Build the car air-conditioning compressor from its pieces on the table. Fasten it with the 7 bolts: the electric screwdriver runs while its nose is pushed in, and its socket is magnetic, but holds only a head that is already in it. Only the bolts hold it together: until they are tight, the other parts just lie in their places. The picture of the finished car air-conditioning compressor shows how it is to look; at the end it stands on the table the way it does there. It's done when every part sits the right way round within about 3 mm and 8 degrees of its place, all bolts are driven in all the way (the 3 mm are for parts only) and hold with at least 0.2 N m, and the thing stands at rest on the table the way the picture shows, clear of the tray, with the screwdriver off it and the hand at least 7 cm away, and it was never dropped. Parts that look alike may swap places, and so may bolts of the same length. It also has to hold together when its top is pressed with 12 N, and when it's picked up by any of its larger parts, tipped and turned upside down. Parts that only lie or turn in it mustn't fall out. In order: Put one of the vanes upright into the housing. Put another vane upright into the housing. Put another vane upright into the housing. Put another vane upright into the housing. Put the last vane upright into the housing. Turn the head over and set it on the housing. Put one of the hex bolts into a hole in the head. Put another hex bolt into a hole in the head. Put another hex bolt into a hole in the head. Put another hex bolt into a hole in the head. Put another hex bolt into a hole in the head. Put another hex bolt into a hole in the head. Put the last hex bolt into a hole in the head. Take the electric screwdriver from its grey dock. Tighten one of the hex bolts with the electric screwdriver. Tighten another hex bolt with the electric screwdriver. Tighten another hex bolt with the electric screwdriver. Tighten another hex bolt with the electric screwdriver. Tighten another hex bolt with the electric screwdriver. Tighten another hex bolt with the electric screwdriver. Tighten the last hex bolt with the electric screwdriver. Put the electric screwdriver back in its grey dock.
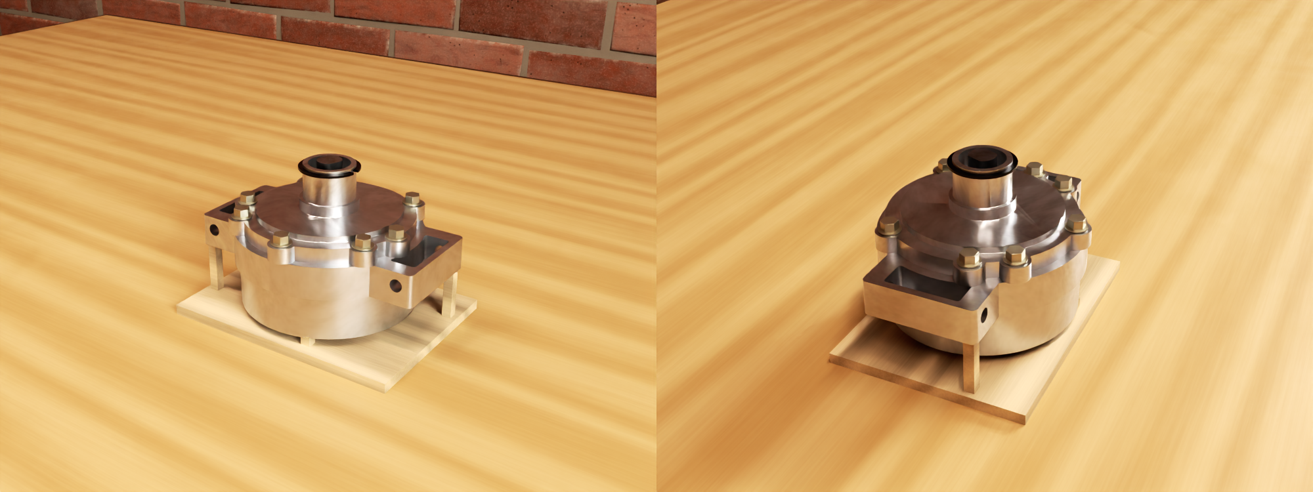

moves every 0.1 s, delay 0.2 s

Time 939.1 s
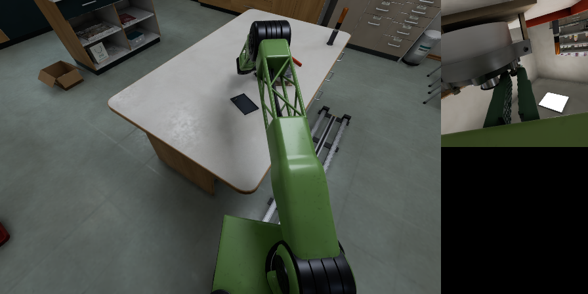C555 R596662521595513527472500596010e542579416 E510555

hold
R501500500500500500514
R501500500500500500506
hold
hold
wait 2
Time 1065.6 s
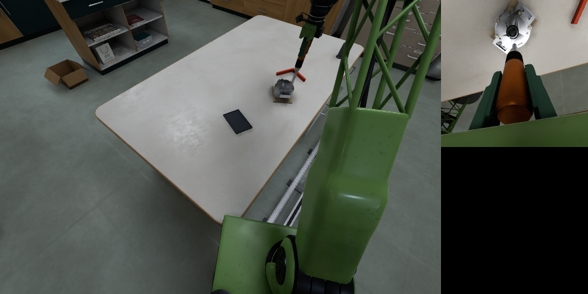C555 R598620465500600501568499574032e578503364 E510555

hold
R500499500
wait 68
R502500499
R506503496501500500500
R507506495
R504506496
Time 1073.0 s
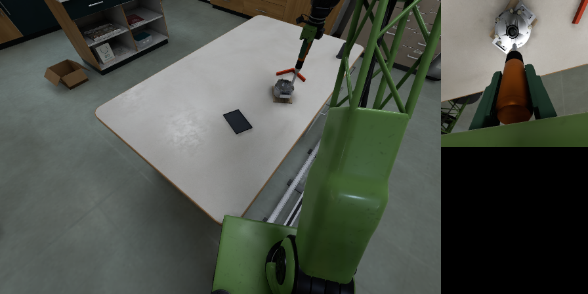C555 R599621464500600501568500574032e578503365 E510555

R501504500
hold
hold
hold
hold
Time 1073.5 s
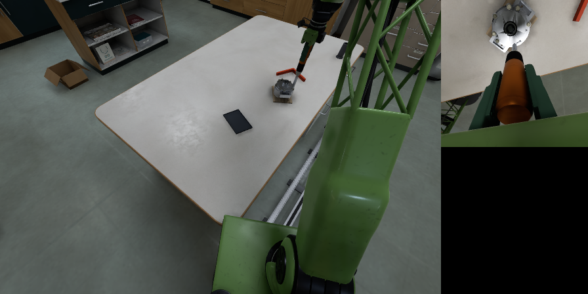C555 R601624463500600502568499574032e580503364 E510555

hold
hold
hold
R500499499
R500498498
R500497497
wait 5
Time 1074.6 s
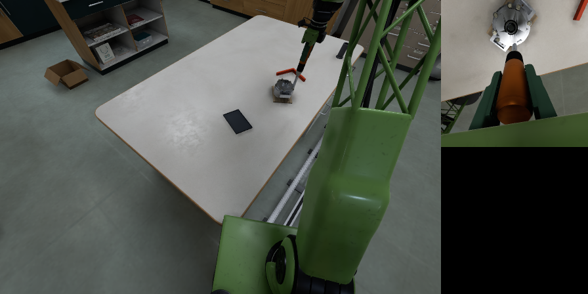C555 R601623462500600502568499574032e579502364 E510555

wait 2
R500500500
R500503500
R500505500
R500506500
R500506500
R500505500
R500503500
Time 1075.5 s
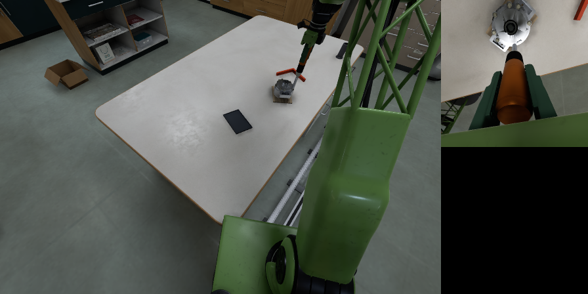C555 R601625462500600502568499574032e580503364 E510555

R500503500500500500500
R500504500
R500505500
hold
R500505500
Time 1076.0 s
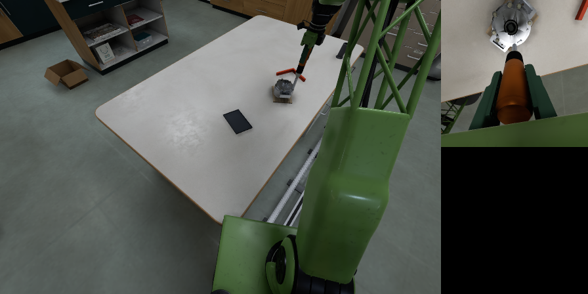C555 R601626462500600502568499574032e580503365 E510555

hold
R500504499
R500505499
hold
hold
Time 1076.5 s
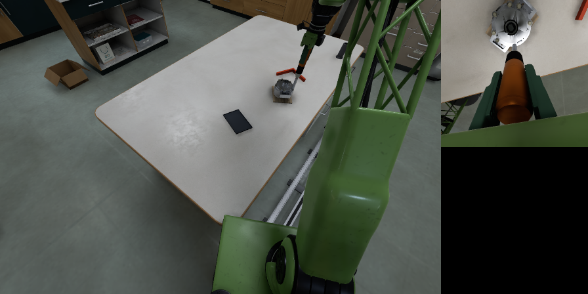C555 R601626462500600502567499574032e580503365 E510555

R500505500
hold
R500506500
hold
hold
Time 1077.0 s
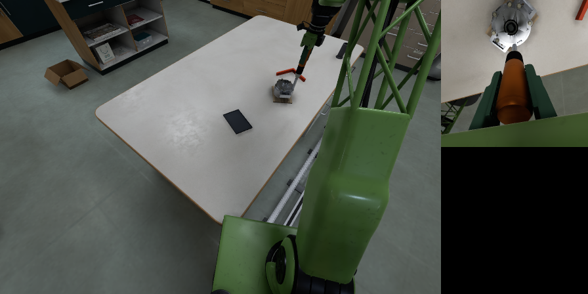C555 R601627462500600502567499574032e580503365 E510555

hold
hold
hold
hold
hold
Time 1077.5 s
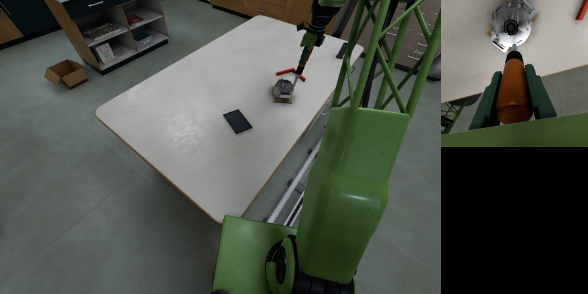C555 R601627462500600502567499574032e580503365 E510555

hold
hold
hold
R500505500
hold
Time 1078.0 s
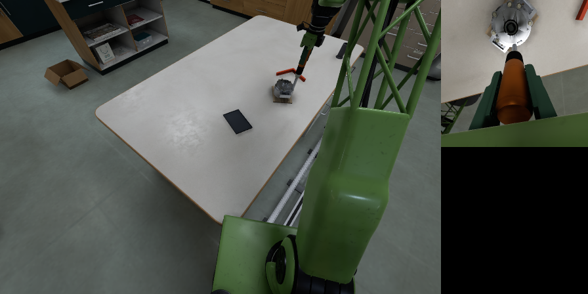C555 R601627462500600502567499574032e580503365 E510555

R500505500
hold
R500505500
hold
R500506500
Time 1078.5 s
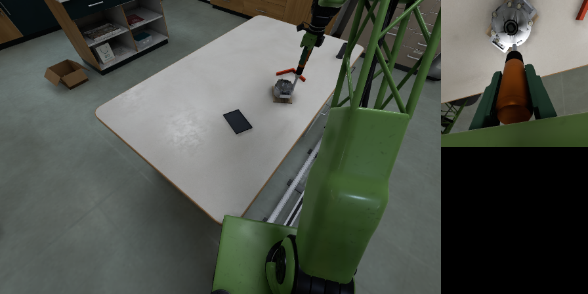C555 R601627462500600502567499574032e580504365 E510555

hold
hold
hold
hold
hold
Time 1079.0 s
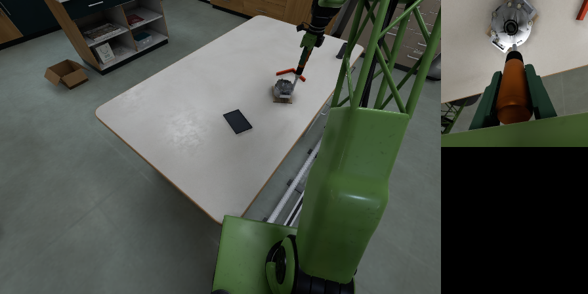C555 R601628462500600502567499574032e580504365 E510555

hold
hold
R500506499
hold
hold
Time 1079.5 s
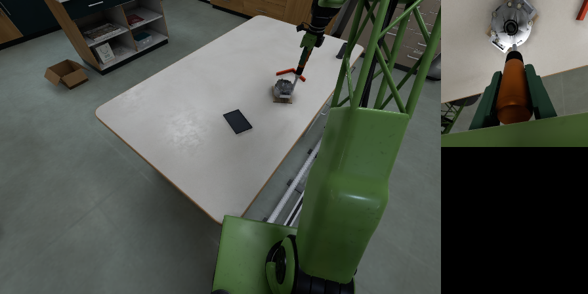C555 R601628462500600502567499574032e580504366 E510555

R500506500
hold
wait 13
R500505500
R500498499
R500489499
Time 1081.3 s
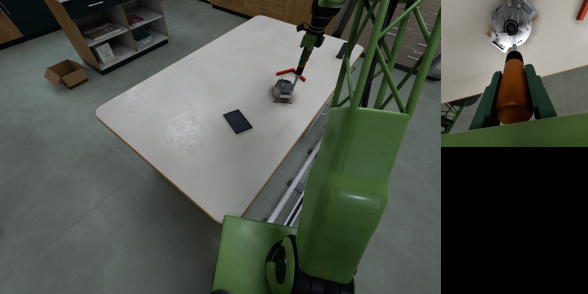C555 R601628462500600502568499574032e580504365 E510555

R497478503
R492470511500500501500
R481474522502501502500
R472484532503502503500
R468497536501501501500
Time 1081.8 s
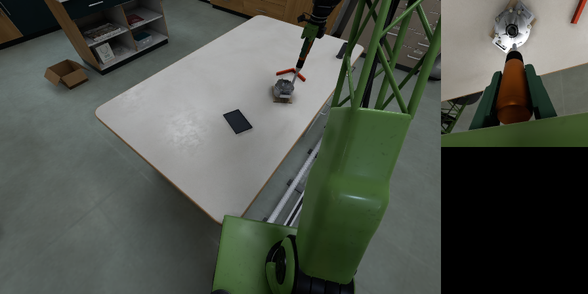C555 R599618465499600502568499574032e579502364 E510555

R471505534
R478510527499499499500
R487510518498499498500
R493507510499499498500
R496504505500499499500
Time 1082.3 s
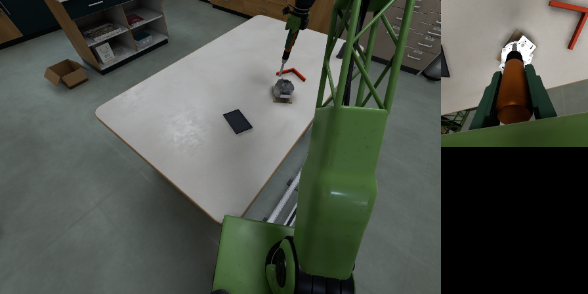C555 R584619481498600502568500573032e572510374 E510555

R498501501
hold
hold
hold
hold
hold
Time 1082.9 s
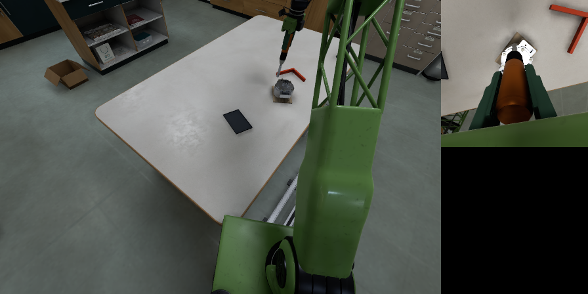C555 R583621483500600502567499574032e570513377 E510555

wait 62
R502500498
R505502495
R506504494
R506504494
R504504496
R501503498
hold
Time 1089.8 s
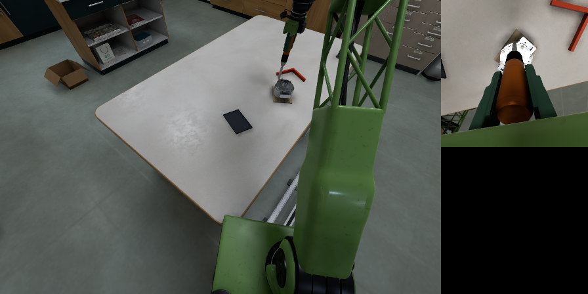C555 R585623481500600502567499574032e571512376 E510555

hold
hold
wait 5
R501500500
R501503501
R501506501
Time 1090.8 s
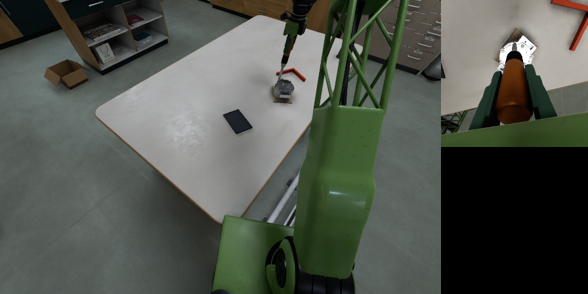C555 R585624481500600502567499574032e571512376 E510555

R500507501
R500507500
R500506500
hold
R501506501
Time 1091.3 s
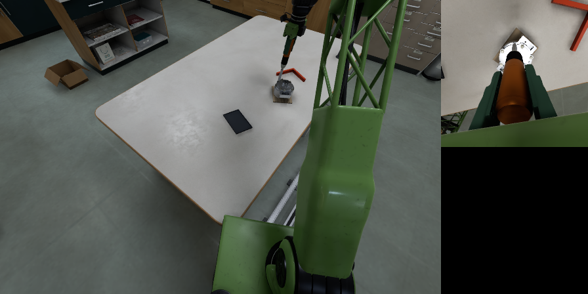C555 R585625481499600501567499574032e572513377 E510555

R501504500499500499500
R500505500
R500506500
hold
R500505500
